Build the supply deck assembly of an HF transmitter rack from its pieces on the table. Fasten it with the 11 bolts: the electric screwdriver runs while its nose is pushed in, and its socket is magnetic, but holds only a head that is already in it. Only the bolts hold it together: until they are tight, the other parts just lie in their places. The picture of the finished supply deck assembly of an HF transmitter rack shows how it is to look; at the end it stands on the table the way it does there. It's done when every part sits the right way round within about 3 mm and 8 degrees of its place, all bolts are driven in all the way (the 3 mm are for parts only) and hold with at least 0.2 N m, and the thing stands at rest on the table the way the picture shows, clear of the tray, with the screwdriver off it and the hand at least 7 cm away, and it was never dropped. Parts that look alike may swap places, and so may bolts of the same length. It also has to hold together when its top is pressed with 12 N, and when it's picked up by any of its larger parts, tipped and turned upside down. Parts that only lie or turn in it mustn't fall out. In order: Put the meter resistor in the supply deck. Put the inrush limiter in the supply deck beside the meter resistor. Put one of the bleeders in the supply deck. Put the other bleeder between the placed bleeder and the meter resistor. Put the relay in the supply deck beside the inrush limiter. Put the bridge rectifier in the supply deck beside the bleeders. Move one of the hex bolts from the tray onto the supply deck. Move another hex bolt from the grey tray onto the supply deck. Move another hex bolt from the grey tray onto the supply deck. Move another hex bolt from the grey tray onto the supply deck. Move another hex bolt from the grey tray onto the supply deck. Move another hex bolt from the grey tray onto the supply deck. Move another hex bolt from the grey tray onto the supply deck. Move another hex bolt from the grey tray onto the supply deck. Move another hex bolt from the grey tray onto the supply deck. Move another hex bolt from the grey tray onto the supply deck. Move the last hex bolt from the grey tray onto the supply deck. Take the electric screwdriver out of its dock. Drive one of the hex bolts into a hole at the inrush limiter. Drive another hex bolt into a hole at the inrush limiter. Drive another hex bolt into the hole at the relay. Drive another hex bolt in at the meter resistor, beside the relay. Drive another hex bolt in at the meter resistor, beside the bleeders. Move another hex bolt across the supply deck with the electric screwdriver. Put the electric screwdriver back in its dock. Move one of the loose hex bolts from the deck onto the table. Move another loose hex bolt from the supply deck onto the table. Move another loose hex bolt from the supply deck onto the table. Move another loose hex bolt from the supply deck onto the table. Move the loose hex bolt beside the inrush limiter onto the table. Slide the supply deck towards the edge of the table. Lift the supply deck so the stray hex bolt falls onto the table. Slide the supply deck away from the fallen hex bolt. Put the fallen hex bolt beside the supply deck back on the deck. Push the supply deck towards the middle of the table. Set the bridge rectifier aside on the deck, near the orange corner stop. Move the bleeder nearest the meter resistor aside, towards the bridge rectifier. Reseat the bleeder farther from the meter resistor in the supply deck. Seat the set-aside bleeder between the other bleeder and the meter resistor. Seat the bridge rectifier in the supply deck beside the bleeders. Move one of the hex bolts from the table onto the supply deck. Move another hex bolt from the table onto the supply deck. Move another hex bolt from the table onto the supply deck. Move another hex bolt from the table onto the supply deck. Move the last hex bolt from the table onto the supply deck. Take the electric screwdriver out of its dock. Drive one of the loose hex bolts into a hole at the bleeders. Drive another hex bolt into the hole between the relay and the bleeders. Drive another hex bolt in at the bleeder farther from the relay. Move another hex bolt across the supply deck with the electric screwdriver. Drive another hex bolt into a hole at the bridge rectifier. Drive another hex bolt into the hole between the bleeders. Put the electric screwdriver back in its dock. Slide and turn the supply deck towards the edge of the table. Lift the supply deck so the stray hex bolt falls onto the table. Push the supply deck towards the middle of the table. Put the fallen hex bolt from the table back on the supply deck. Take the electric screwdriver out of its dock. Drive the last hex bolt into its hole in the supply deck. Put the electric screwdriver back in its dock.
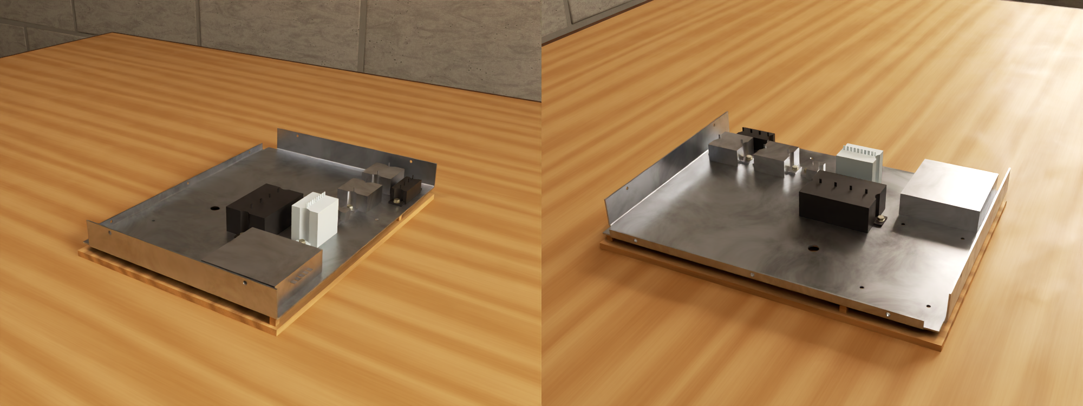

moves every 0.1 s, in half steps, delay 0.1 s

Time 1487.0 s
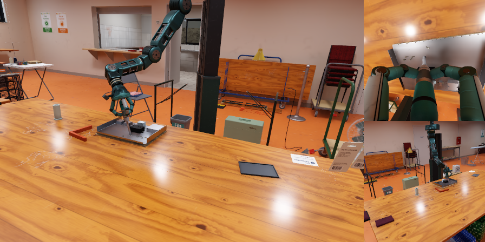C520 R434597525524597490456520587024t500479635i518510634m483510634e459523587

R503498500506524495500i486483484m508498495
R503498500511546494500i486483484m508498495
R503498500513558494500i486483484m508498495
R503498500513554494500i486483484m508498495
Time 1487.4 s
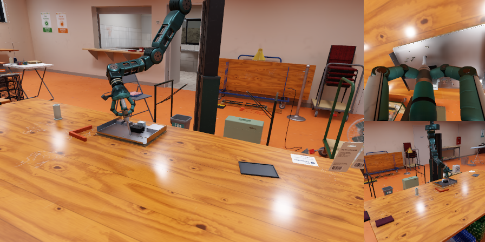C520 R434597524524597490471517594024t500479635i518510634m483510634e463526589

R501498502503512497500i485483484m508498495
R500500500493468504500i485483484m508498495
R498500501487444506500i486483484m509498495
R500500500487444506500i486483484m509498495
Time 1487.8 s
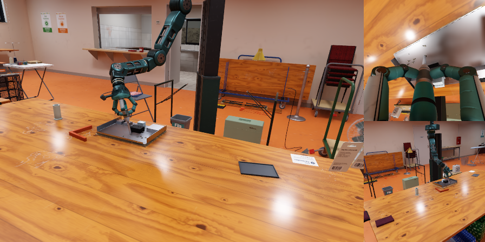C520 R435597525524597490481515597024t500479635i518510634m483510634e465527591

R507498496495464512500i486483484m509498495
R515494493504486517500i486483484m509498495
R522494492509498521500i485483484m509498496
R521496491508500522500i485483484m509498496
